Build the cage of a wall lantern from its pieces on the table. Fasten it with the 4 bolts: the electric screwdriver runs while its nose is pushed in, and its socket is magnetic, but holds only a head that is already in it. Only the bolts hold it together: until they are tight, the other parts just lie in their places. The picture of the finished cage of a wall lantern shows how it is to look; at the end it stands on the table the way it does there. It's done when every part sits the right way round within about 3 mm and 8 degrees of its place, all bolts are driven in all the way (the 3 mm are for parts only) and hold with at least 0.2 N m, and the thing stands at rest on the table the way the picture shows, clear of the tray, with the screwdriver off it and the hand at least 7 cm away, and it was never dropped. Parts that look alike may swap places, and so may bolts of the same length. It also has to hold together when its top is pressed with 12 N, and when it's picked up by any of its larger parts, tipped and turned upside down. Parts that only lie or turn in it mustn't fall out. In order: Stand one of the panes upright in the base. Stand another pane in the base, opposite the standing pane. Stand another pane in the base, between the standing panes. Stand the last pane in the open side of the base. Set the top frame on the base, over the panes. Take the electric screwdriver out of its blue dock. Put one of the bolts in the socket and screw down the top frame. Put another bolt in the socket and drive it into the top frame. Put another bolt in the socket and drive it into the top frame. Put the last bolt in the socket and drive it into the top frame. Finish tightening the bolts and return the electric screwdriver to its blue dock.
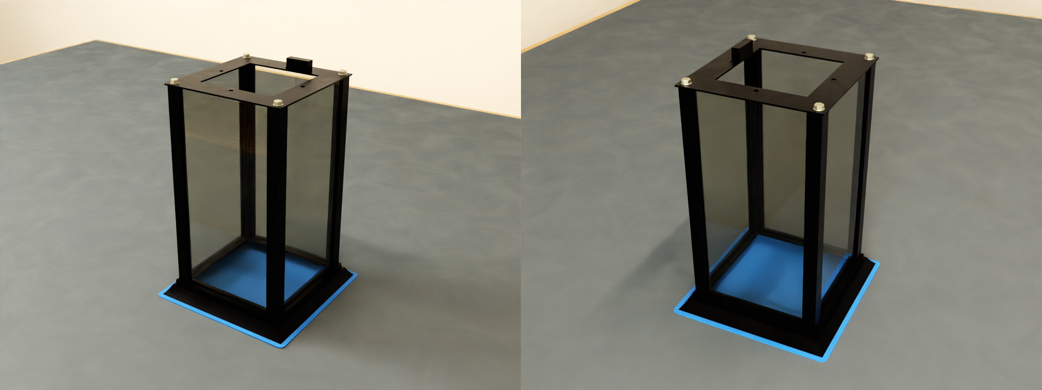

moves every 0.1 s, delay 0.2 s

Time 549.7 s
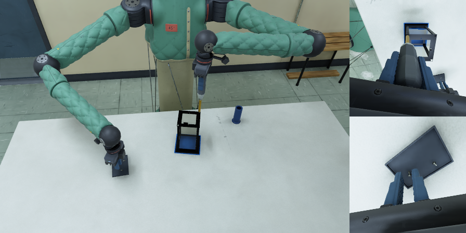C545 R432766433501600500522499598016e347685523 L531687482499600496467496406032e649653518

R501498501 L501500501
hold
hold
hold
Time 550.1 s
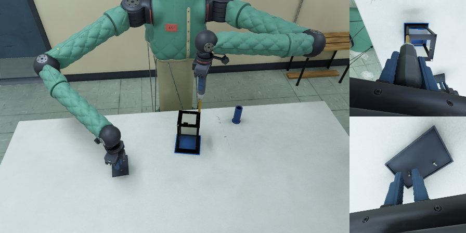C545 R432766433501600500522499598016e347685523 L531688482499600496467496406032e649653518

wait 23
L501499501
L501497502
hold
hold
hold
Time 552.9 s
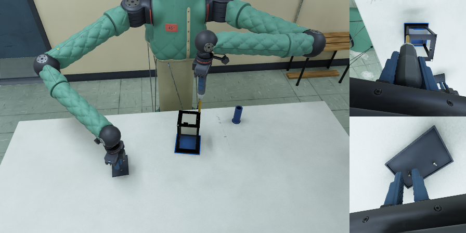C545 R432766433501600500522499598016e347685523 L531687482499600496467496406032e649653518

L501498501
hold
L501499501
hold
L501500501
hold
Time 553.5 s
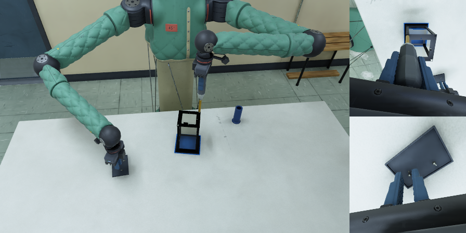C545 R432766433501600500522499598016e347685523 L531688482499600496467496406032e649653518

hold
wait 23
L501499502
L502498502
L502497502
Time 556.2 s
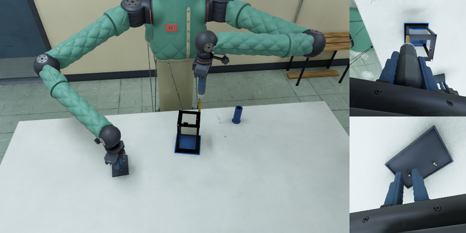C545 R432766433501600500522499598016e347685523 L531688482499600497467497406032e649654518

hold
hold
hold
L501498501
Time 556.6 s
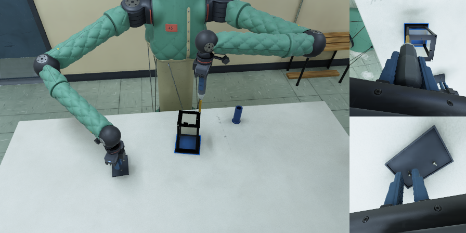C545 R432766433501600500522499598016e347685523 L531687482499600496467496406032e649654518

L501499501
hold
L501499502
hold
hold
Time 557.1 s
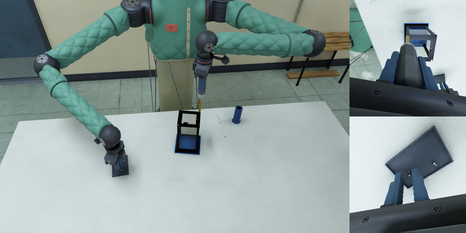C545 R432766433501600500522499598016e347685523 L531688482499600496467496406032e649654518

L501498501
hold
hold
hold
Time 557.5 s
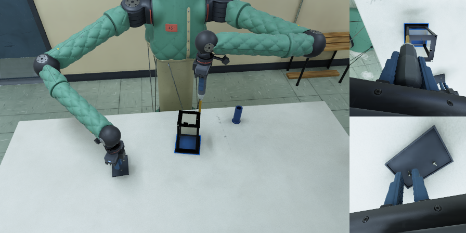C545 R432766433501600500522499598016e347685523 L531688482499600496467496406032e649654518

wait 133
L501498501
L501500501
L501503502
L501504502
L501504501
L501503501
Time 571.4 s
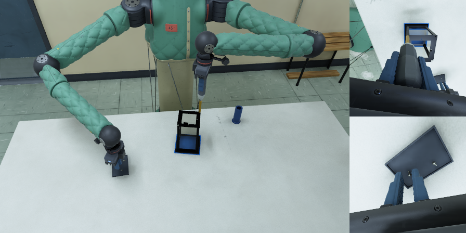C545 R432766433501600500522499598016e347685523 L531689482499600496467496406032e649654518

hold
L501503501
hold
hold
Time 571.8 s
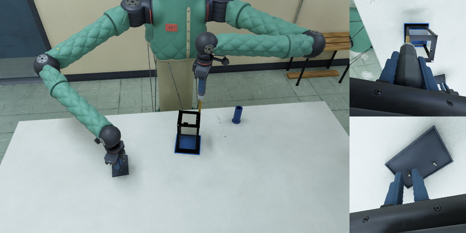C545 R432766433501600500522499598016e347685522 L531690482499600496467496406032e649655518

hold
hold
hold
Le495522495
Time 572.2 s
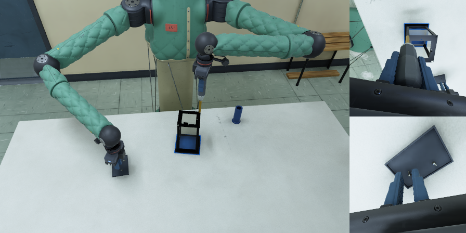C545 R432766433501600500522499598016e347685522 L531690482499600497467497406032e649655518

L501503502
hold
hold
L501502501
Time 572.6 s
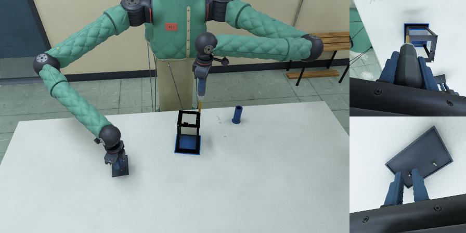C545 R432765433501600500522499598016e347684522 L531690482499600496467496406032e648659517

hold
L501503502
hold
hold
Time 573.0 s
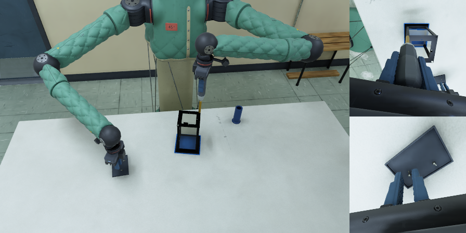C545 R432766433501600500522499598016e347684522 L531690482499600497467497406032e649660517

hold
L501503501
hold
hold
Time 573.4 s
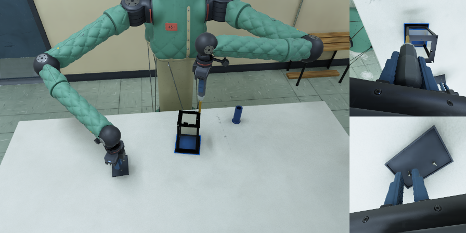C545 R432766433501600500522499598016e347684522 L531690482499600496467496406032e649660517

hold
hold
hold
hold
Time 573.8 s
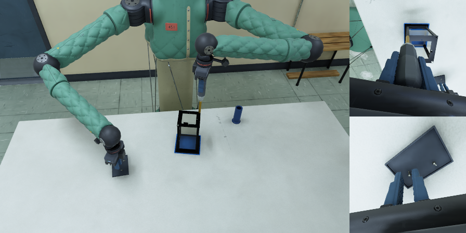C545 R432766433501600500522499598016e347684522 L531690482499600497467497406032e649660517

L501503502
hold
hold
hold
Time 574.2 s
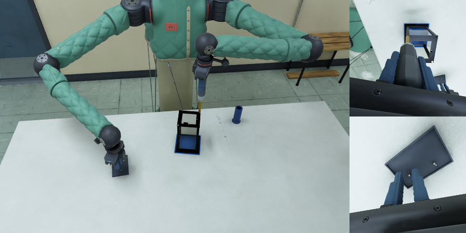C545 R432766433501600500522499598016e347684522 L531690482499600496467496406032e649660517

R501498501500500500497
R501501501500501500507
R501504501500502501504
R501508501500504501500
R501512501500505500500
R501512501500504500500
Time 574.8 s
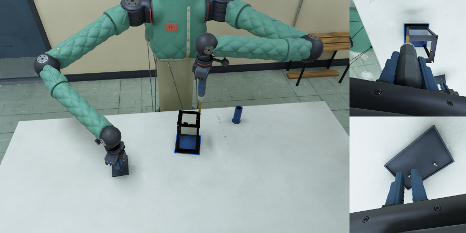C545 R432767433500600501524499597013e348685522 L531690482499600496467496406032e649660517

R501509501
R501506501
R501505502
R501503501
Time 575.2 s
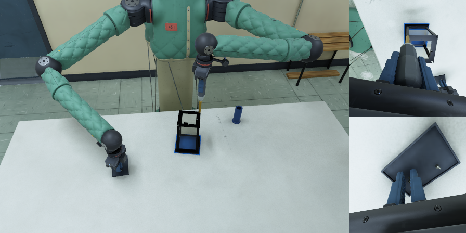C545 R432773433500600501528499596010e349687522 L531690482499600496467496406032e649660517

R501501501
hold
hold
hold
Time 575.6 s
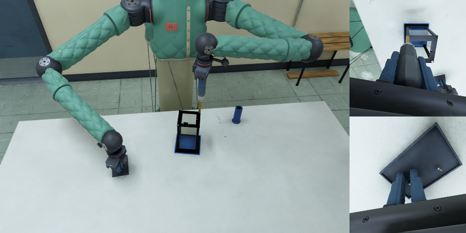C545 R432774433500600501528499596011e349688522 L531690482499600496467496406032e649660517

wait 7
R501500501500500500497
hold
hold
R501500501500500500497
hold
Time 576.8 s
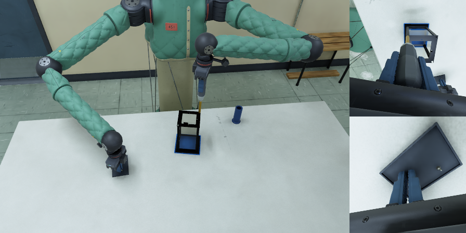C545 R432774433501600501528499596005e349688522 L531690482499600496467496406032e649660517

hold
R500498501
R501494501
R501488501500500500509
R501482501
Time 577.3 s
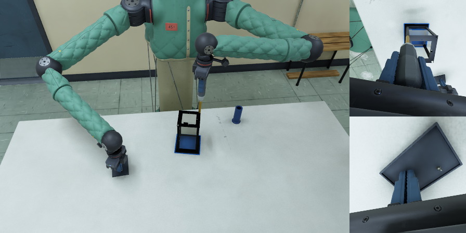C545 R432774433501600501528499596002e349688522 L531690482499600496467496406032e649660517

R501484501
hold
R500497501
L501504501
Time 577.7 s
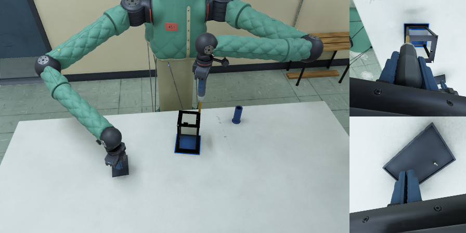C545 R432768433501600501528499596002e348686522 L531690482499600496467496406032e649660517

hold
hold
L501503502
hold
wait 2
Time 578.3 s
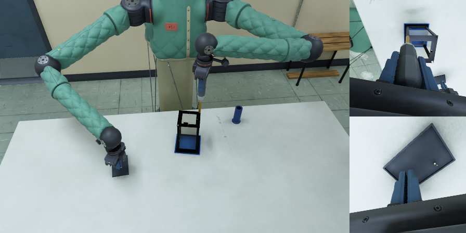C545 R432768433501600501528499596002e348686522 L531690482499600496467496406032e649660517

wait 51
R503497502500499499490e505499495 L501502501
R506494504501497498500 L501501501
R512488509503493494500 L501498502
R519482514504489490500 L501495502
R525475518505485486500 L501490502
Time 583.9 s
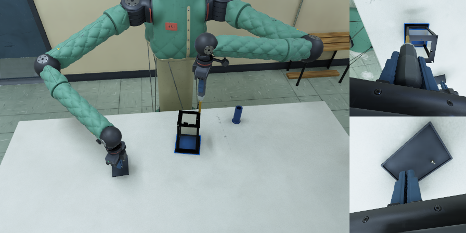C545 R434767434503600502525497597002e348685522 L531690482499600497467497406032e648660517

R530470522506482483500 L502487503498500502500
R532469524506480482500 L501482504496500506500
R533468525505480480500 L499480504494500511500
R533467525503481479500e502506499 L490482502491500515500
